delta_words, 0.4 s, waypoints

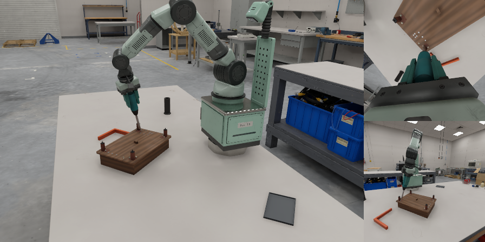R -228 424 1282, 12 95 27, -83 25 -49, 36. Camera 659, 0 37 93, 100 -1 0

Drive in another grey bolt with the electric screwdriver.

R right 3 up 26 away 34 tipnear 13 tipleft 5 close 36
